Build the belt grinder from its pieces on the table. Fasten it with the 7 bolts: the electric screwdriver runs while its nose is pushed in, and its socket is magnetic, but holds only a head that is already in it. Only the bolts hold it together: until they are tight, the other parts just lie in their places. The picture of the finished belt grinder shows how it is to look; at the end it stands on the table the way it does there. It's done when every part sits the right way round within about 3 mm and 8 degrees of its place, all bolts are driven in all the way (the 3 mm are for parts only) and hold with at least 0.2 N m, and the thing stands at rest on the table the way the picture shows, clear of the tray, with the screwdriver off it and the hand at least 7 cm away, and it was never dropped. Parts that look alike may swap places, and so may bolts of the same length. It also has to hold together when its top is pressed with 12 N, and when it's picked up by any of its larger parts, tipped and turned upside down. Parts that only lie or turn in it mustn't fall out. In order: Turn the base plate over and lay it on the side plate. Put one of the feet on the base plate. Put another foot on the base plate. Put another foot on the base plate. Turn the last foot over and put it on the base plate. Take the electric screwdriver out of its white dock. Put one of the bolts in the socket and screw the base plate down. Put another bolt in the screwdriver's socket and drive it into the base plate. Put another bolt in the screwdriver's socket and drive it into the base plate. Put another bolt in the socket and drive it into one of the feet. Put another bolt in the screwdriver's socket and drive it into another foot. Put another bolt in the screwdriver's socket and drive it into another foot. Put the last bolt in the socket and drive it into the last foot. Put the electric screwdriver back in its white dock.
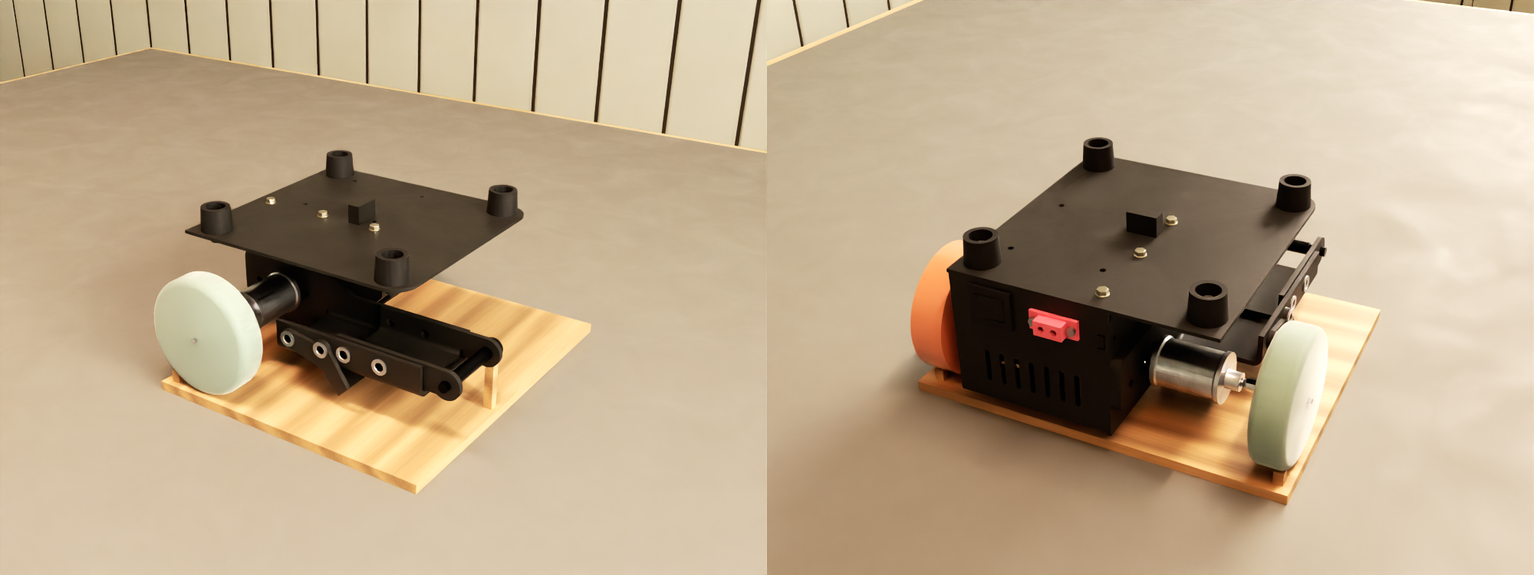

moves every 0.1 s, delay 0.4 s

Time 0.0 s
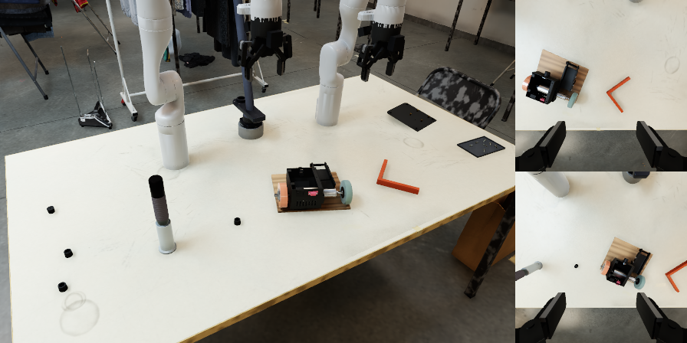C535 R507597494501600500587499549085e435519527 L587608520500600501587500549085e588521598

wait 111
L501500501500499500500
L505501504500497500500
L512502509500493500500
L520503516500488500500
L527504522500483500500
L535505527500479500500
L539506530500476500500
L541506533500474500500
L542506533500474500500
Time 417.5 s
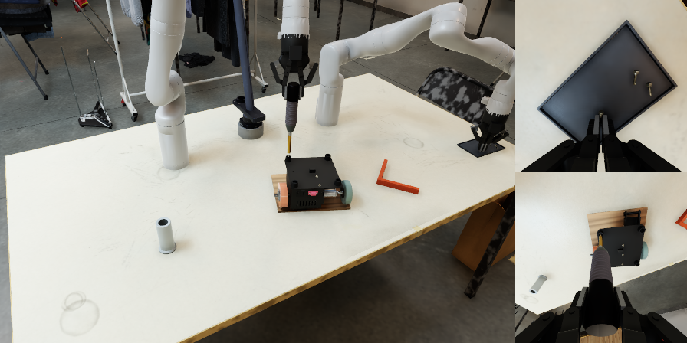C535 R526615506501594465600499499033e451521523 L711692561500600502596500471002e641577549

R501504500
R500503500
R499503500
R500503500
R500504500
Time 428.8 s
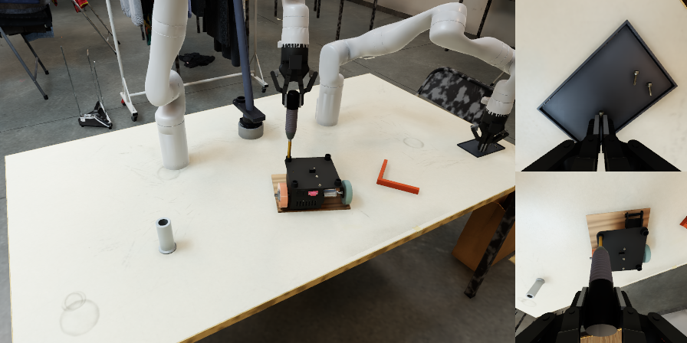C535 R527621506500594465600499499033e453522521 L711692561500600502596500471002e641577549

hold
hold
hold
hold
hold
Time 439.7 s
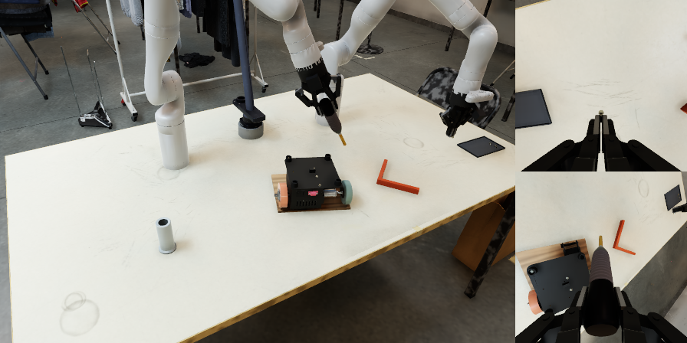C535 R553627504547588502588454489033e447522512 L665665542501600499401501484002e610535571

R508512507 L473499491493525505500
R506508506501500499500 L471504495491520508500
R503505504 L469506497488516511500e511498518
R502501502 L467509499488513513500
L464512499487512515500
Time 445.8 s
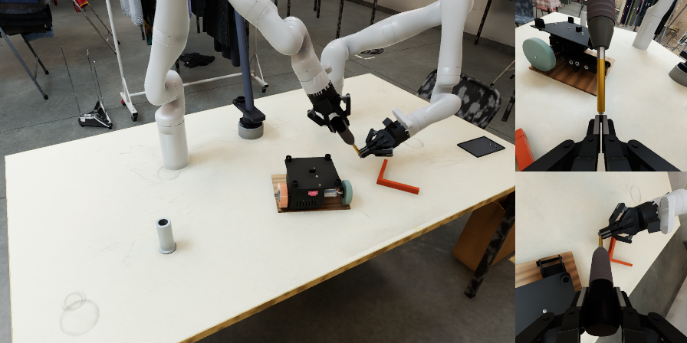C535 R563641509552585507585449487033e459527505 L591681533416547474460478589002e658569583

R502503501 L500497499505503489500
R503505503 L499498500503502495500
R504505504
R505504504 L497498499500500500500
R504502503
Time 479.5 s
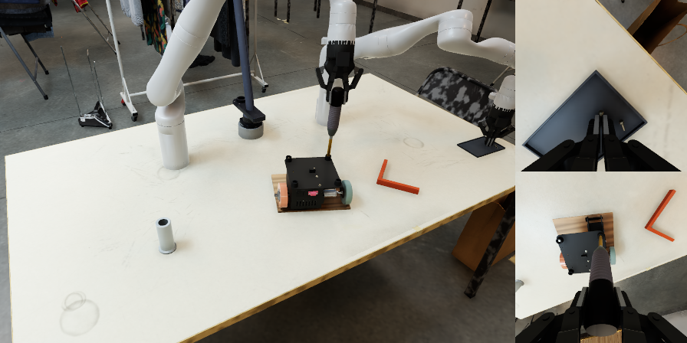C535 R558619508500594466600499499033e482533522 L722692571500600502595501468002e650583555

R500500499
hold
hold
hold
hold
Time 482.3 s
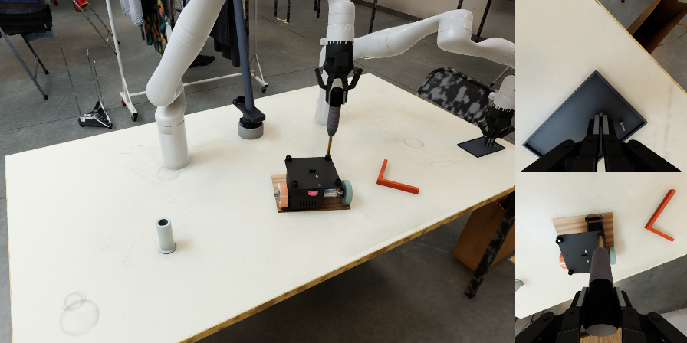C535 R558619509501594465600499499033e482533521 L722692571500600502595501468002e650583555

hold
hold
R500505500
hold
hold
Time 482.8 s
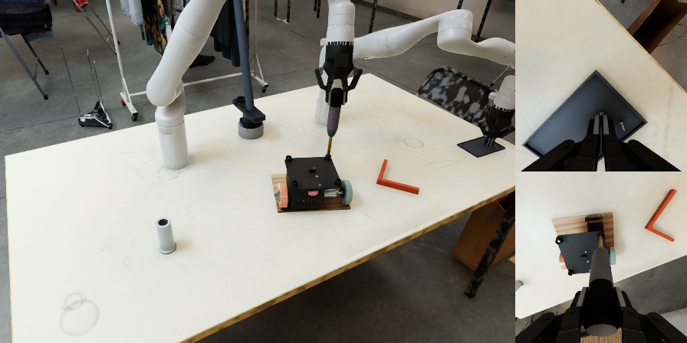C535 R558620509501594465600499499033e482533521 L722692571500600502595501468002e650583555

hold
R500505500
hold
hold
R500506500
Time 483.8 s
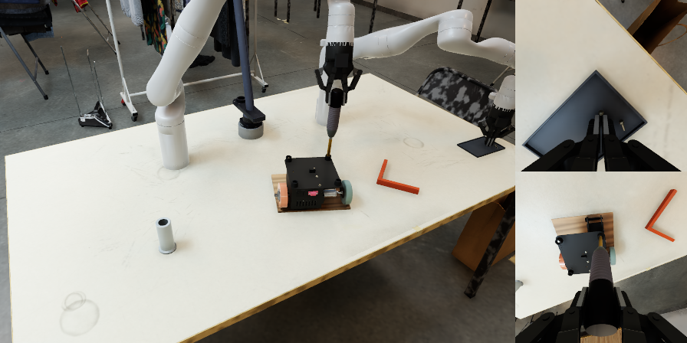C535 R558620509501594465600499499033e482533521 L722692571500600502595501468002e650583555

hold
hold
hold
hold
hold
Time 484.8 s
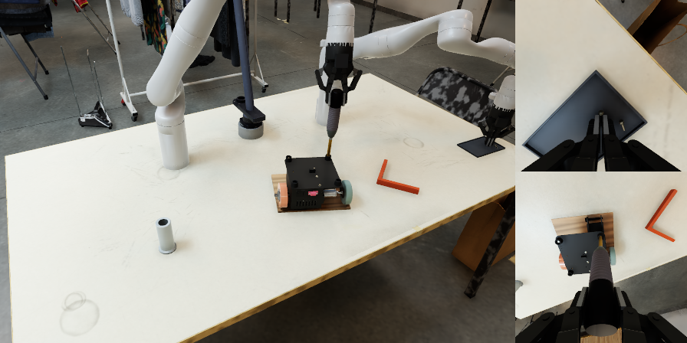C535 R558620509501594465600499499033e482533521 L722692571500600502595501468002e650583555

hold
R500505500
hold
hold
hold
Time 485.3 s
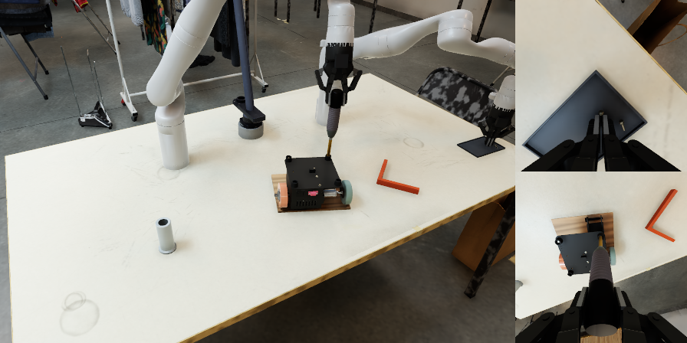C535 R558620509501594465600499499033e482533521 L722692571500600502595501468002e650583555

hold
R500505500
hold
R500505500
hold
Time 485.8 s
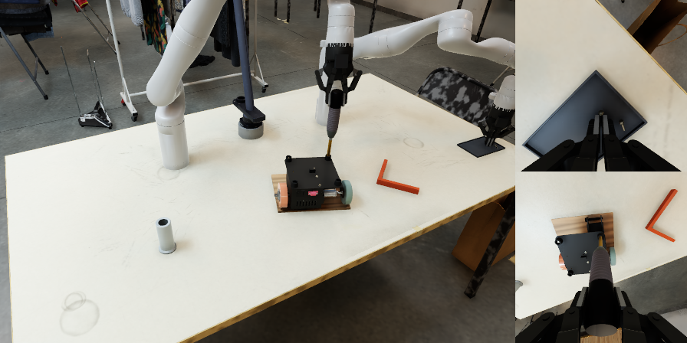C535 R558620509501594465600499499033e482533521 L722692571500600502595501468002e650583555

R500506500
R500505499
hold
hold
hold
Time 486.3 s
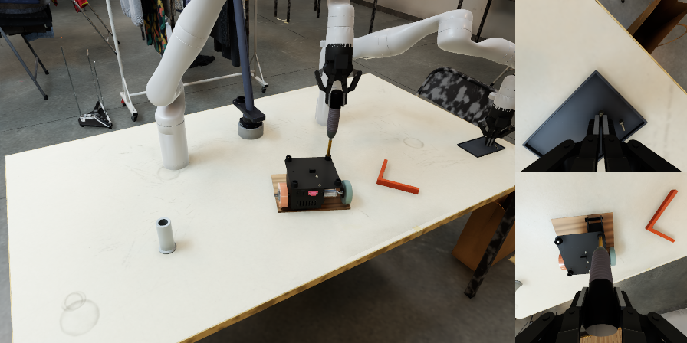C535 R558621509501594465600499500033e482533521 L722692571500600502595501468002e650583555

hold
hold
hold
hold
hold
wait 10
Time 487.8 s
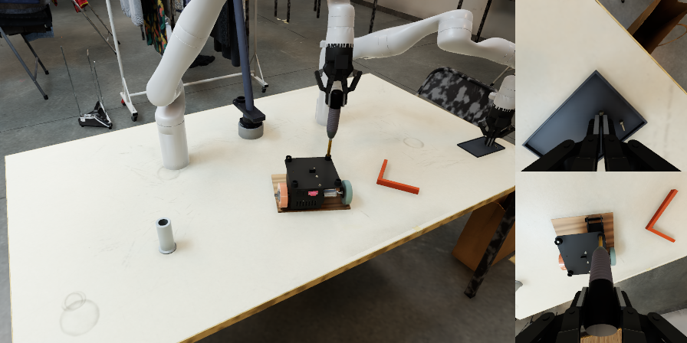C535 R558621509501594465600499499033e482533521 L722692571500600502595501468002e650583555

hold
hold
hold
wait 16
R500505500
hold
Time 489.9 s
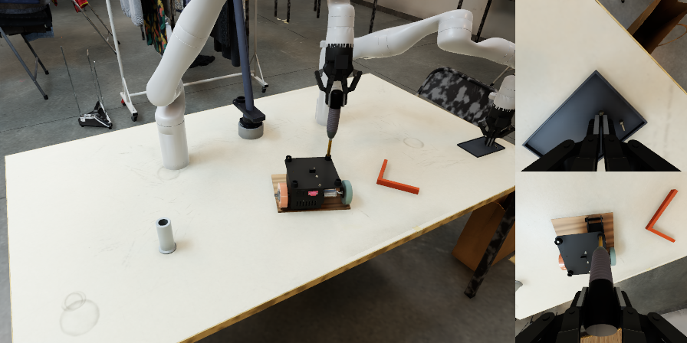C535 R558621509501594465600499499033e482533521 L722692571500600502595501468002e650583555

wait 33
L500499500
R500503500 L500496500
R500501500 L499493499500501500500
R499497500 L496489498500505500500
R499493500 L491489497500510500500
R500488500 L486488496500516500500
R501481499501500499500 L481489495500521500500
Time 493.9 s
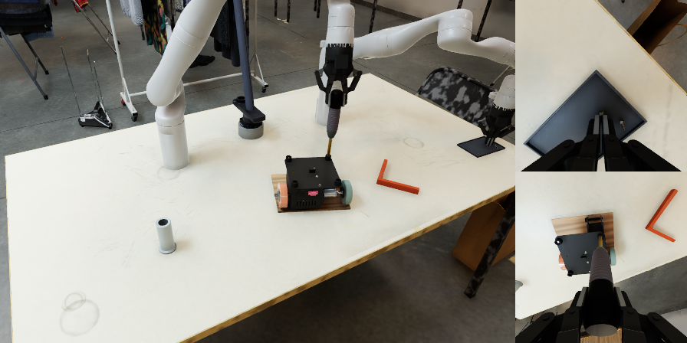C535 R558620509501594465600499499033e482533521 L722690571500600502595501467002e650582555

R504481498503500498500 L478491494501524500500
R505488496504500496500 L477493495501526500500
R507495494505500494500 L475494494500527500500
R510498493506500491500 L475494495500527500500e482480499
R511503492508501490500 L475495494500528501500
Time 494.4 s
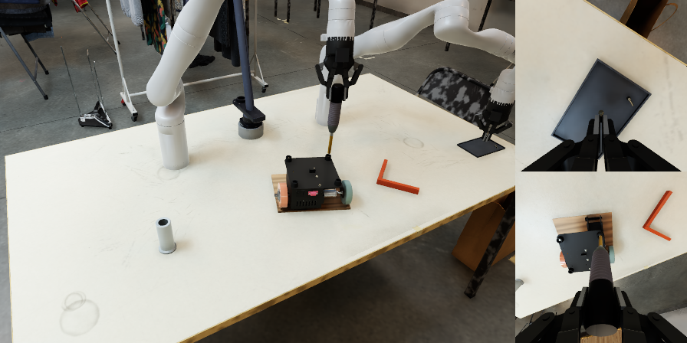C535 R558615509502594466600497499033e481532521 L715685569500600502583500444002e645575555

R511506492508500490500 L475495495500529501500
R511508492508500490500 L476494495500529500500
R512508493508500490500 L475493494500530500500
R513508493508500490500 L474493494500531500500
R512510493508500490500 L474493495500532500500
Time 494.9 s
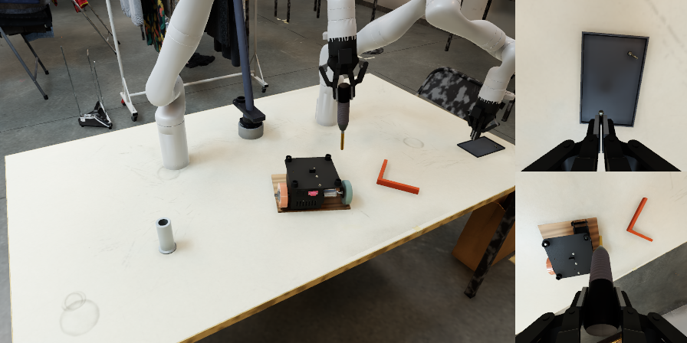C535 R563615505516596478598483498033e473529516 L701682566501600501541501409002e634562555

R508511494508500490500 L474494495500532500500e482480508
R503512497508500491500 L473494495500533500500
R495513501508500491500 L473493494500534500500
R488514504507500491500 L474492493500535500500
R481514505507500491500 L473493492500535501500
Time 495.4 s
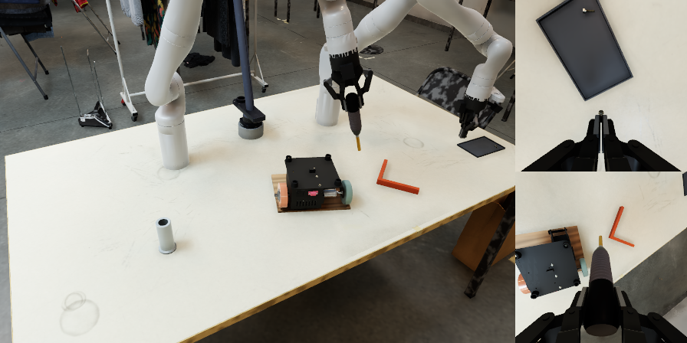C535 R569621501533594491594467494033e467528509 L687679564501600501485501401002e625550560

R479515507507500492500 L473494492500536501500
R480516507506500494500 L473493492500536500500
R485516509505500495500 L473492493500536500500
R492515509503500496500 L473492493500536500500e484486513
R498515508502500498500 L473493493500536500500
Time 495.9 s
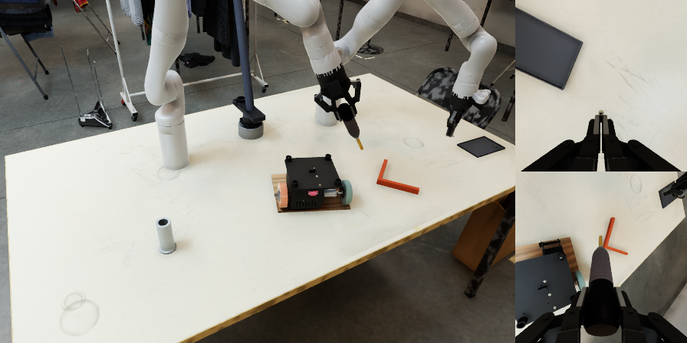C535 R564628502546589502588454489033e457526506 L675676561501600500434501425002e618542565

R503512507 L473492492500536500500
R505508505 L475492491500536500500
R504505504501500499500 L474494490499535501500
R503503503 L473496490498532502500
L473497489496529503500
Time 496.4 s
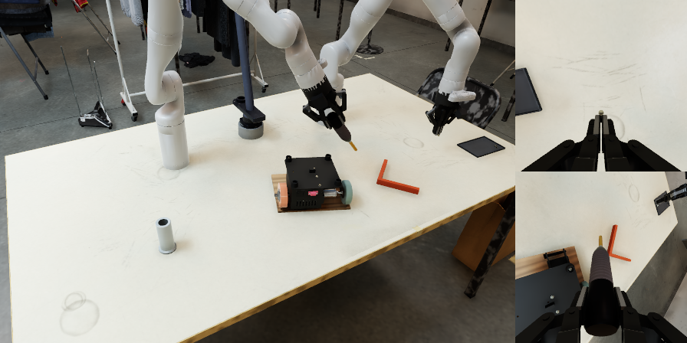C535 R559637506552585507585449486033e452525504 L660672557501600499402501482002e610534573

L472498489494525505500
R500499499 L472501490491521507500
L470503490490517510500
L470505490488514513500
L468507490488512515500e532508518
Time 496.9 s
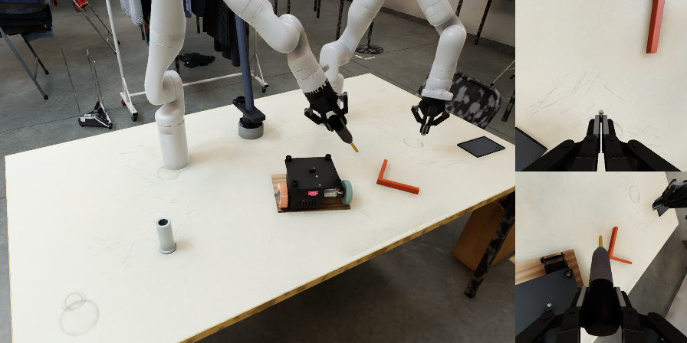C535 R561639508552585507585449486033e455526503 L647669552497600496409499540002e606529581

L467507489487511517500
L464507487486511519500
L462507486486510522500
L459508485486511525500
L456510483487511527500
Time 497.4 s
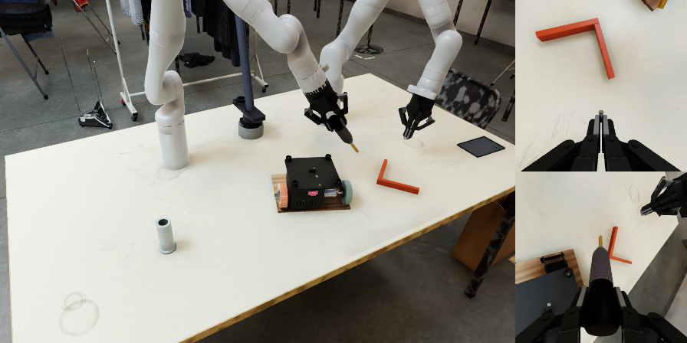C535 R560639507553585507585449486033e455526503 L628672546471594480427492568002e618531591

L454512482488510527500
L456512483490509525500
L460511486492507521500
L468510489495504516500e528544484
L476509492497502510500
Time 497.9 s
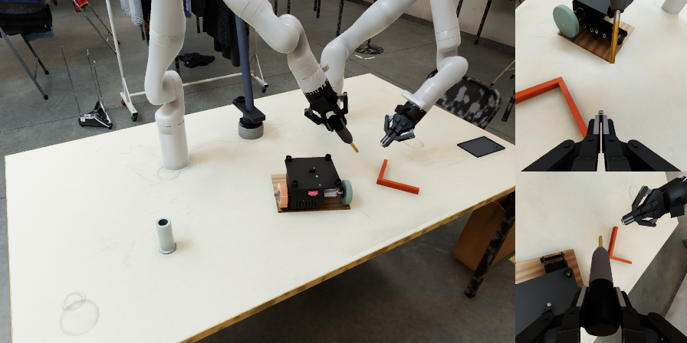C535 R560639507553585507585449486033e455526503 L609676539435570472446483582002e640545592

L486507495
L492504497500500501500
hold
hold
hold
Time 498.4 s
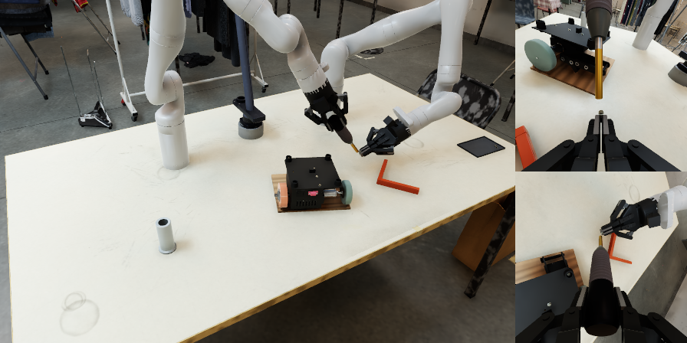C535 R561639507553585507585449486033e455526503 L591681533415546473460478589002e659569585

hold
L500500500500501500500
hold
hold
hold
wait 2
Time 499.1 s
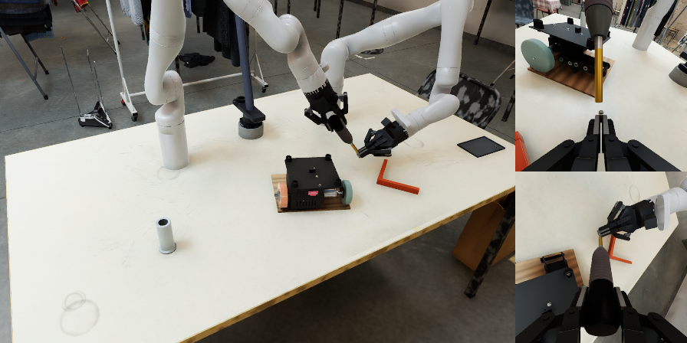C535 R560639507553585507585449486033e455526503 L590681533415546474461478589002e659571583

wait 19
R500499501
R500501502
R501503504
R502504504
R502504503
R502502502
R501501502
R502499502
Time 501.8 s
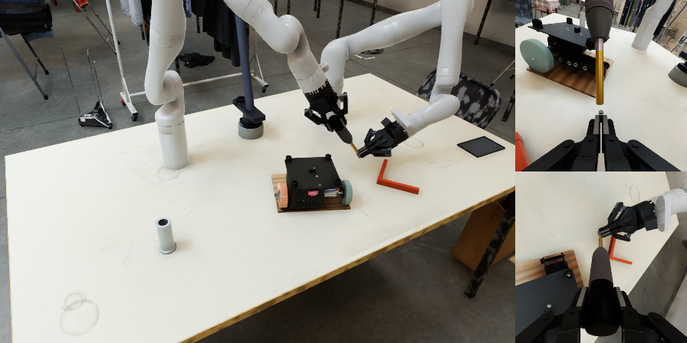C535 R561640508553585507585449486033e456527503 L590681533415546474461478589002e659571583

R502499502 L501499500500500499500
L501499500502501496500
R502499501 L501498500504502493500
L500498499505503489500
R501499500 L501497499507504485500
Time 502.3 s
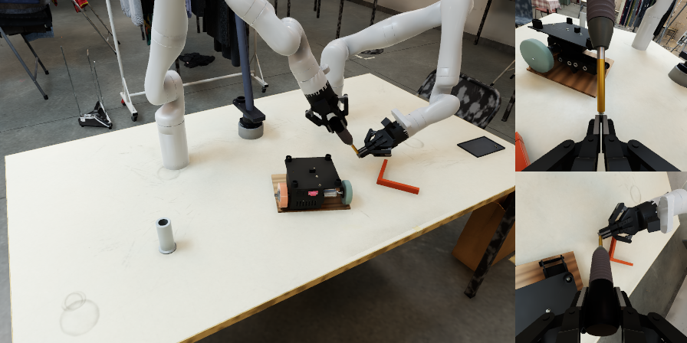C535 R562641509552585507585449486033e457527503 L590681533415546474461478589002e659571583

R499500501 L501496499507504484500
R500501501 L502496499507504485500
R501504503 L501498500505503489500
R502505503501499500500 L501498499
R504505504 L500498500500500499500
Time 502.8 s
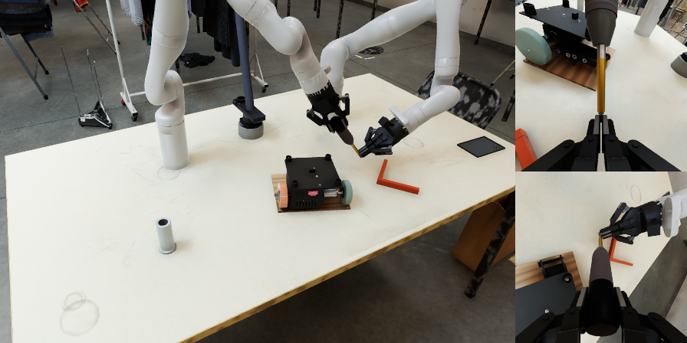C535 R562641510552585507585449486033e458527504 L591681533422560481461477589002e649560579

R505504504 L499498499
R504502504
R501501503
R498499501
R497499500
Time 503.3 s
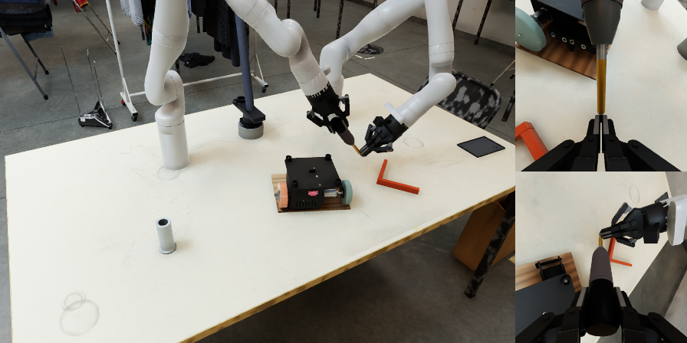C535 R563642510553584507584448486033e459527503 L592680533433574489460477589002e637550575

R497500500
hold
L500499499500500500500
R500500501
hold
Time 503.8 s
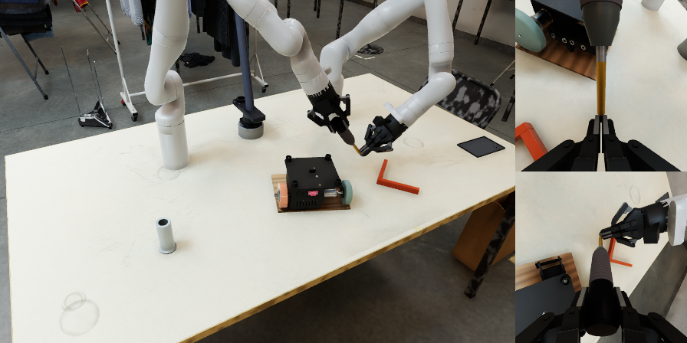C535 R563642510553585507584448486033e459527503 L592680533433573489460478589002e637549575

hold
hold
hold
hold
hold
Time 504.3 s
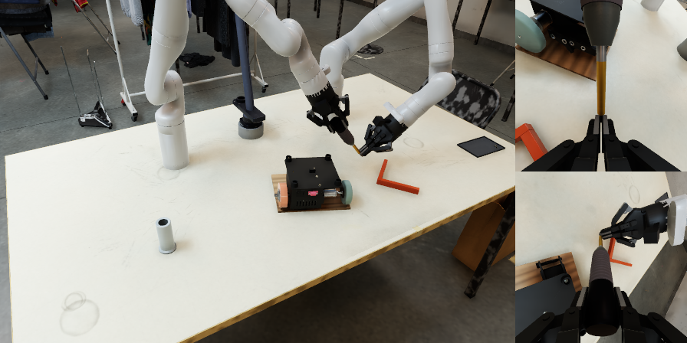C535 R562642510553584507584448486033e458527503 L592680533433573489460478589002e636549575

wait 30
L500500499500500500514
L500500499500500500506
hold
hold
hold
hold
hold
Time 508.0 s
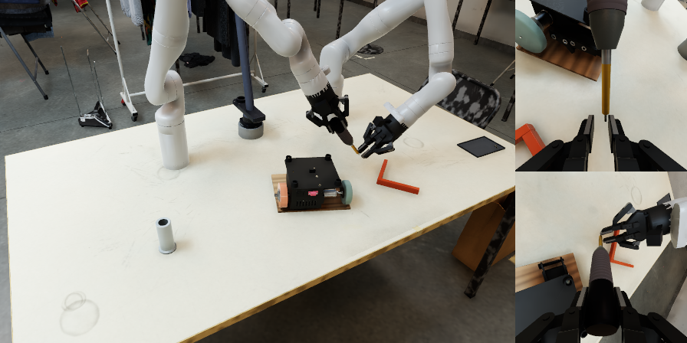C535 R562642510552585507585449486033e459527503 L592680532433573489460478589020e636549574

L501499501
R499497499 L504496501
R498494498 L509493502500498499500
R496490495500500500500 L513491503501495497500
R495486492499500502500 L519489506502489494500
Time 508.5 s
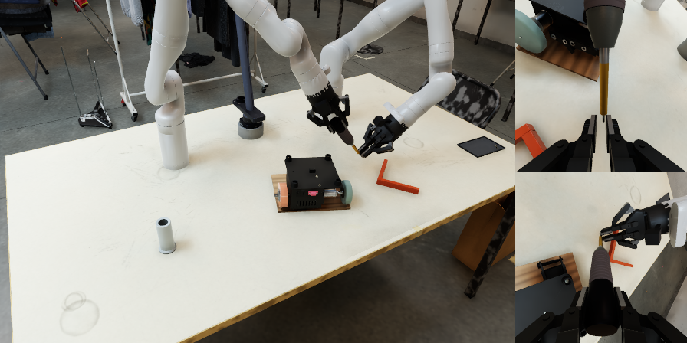C535 R562642510553585507585449486033e458527503 L592680533433573489460478589012e636549574

R494483488497500503500 L525488508503484491500
R496480486496500504500 L531490511505477488500
R498480484495500506500 L532492512506473486500
R500480484494500507500 L533493513507471486500
R500481484493500507500 L531494513508472487500
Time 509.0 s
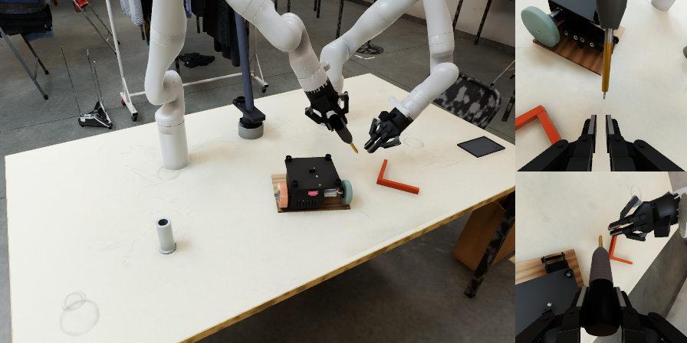C535 R561638507551586506586450487033e456526504 L599675534439578483450479584012e633544579

R500482484494500507500 L528494511508473489500
R500481484494500507500 L525495509507475491500
R500482484494501507500 L523495508507477493500e470490498
R500484486494500506500 L521496508507479494500
R500486486494500507500 L520496506507481494500
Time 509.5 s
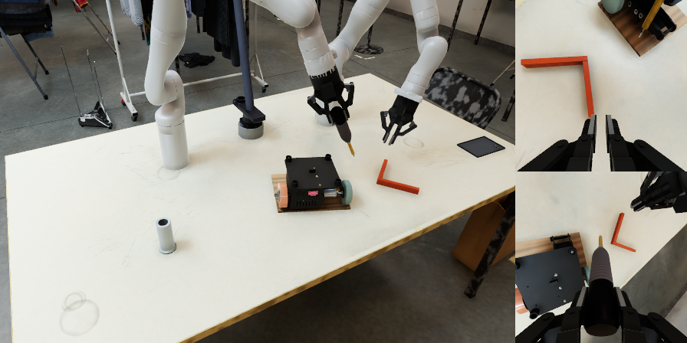C535 R559628499540592497591460492033e456525508 L615672540470591471413487547012e616530591

R500486485493500507500 L520496506506481495500
R501486485493500507500 L520496505506481497500
R502487486494500507500 L520496505506481498500
R502488486494500507500 L520497505506481498500
R502488486494500507500 L521498506506481498503
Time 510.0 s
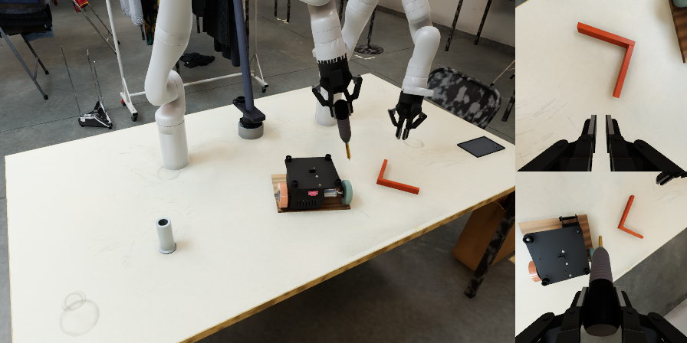C535 R559620491527595487596472495033e461526509 L627670544492596474401494509012e602525591

R502487486493500507500 L523499506506479499500
R502488485493500507500 L524500506505476500500
R502490487494500506500 L527500506505473500495e499508476
R502492488494500506500 L529501506504472501500
R501497490495500506500 L531503506503469501500
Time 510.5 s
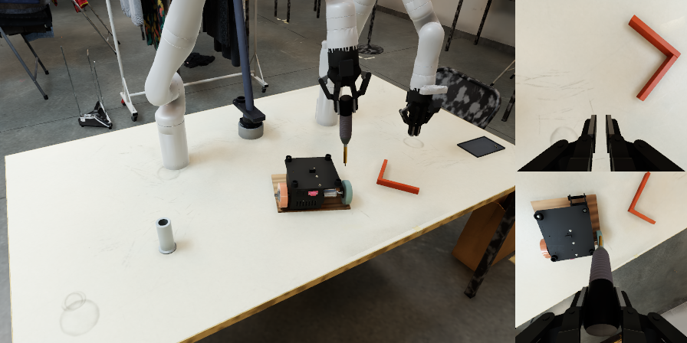C535 R560613484514596477599485498033e470530509 L638668547503599483404498473015e596525586

R501500493496500504500 L533505508502467501500
R500503495498500502500 L535507508502465502500
R500504497 L537507508501464502500
R500503499 L537508508501464501500e518522471
R500500500499500500500 L538507507501464501500
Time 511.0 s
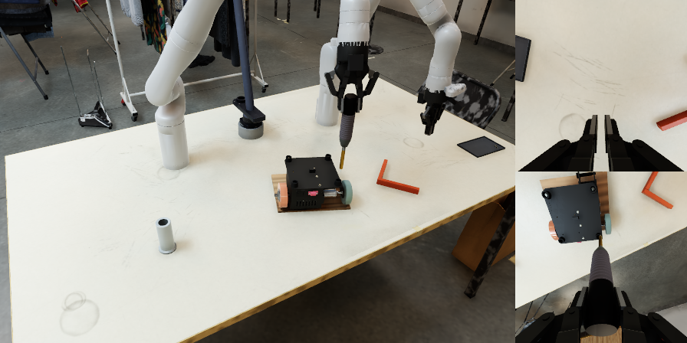C535 R561610478503594467600497499033e480535509 L653668550508599493430500428009e597529576

L538508507500464501500
L539507508500465501500
R500499500 L538508509500466501500
L538507508500467501500
L536507508500468501500
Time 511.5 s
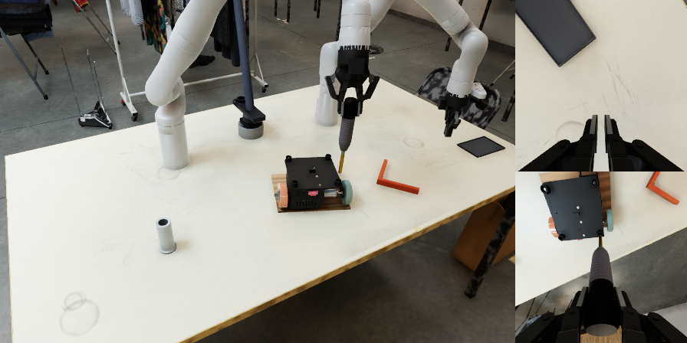C535 R561611477502594465600498499033e481535509 L672672554507600500488501401009e606539561

L535506506499469501500
L535507507499470501500e528529492
R500499500500500501500 L536507508499470501500
L534506508499471500500
L533505507499472500500
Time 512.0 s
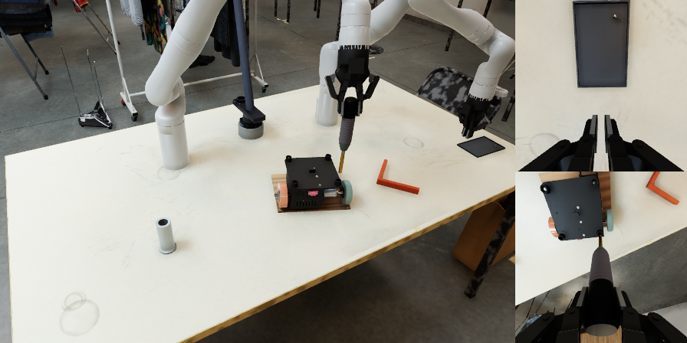C535 R561611477502594465600498499033e481535509 L694676558504600504552501415009e623556551

L532506506499473500500
L532506507499473500500e527528505
L531506506498473500500e526529505
L529507507498474500500
L526508507499477500500
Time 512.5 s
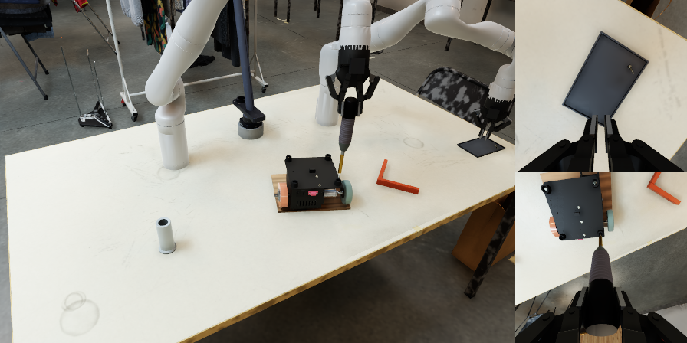C535 R561611477501594465600499499033e482536509 L710678561501600504586501448009e635568550

L522509506499482500500
L516509503499487500500
L510509503499493500500
L504506500499497499500
L501503500
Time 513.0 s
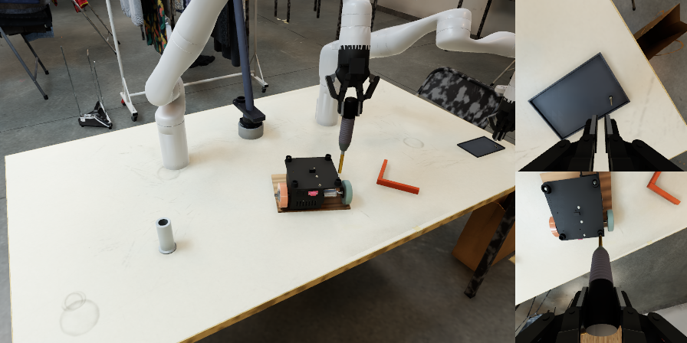C535 R561611477501594465600498499033e482536509 L725682565500600503600501492009e648582553

hold
hold
hold
hold
hold
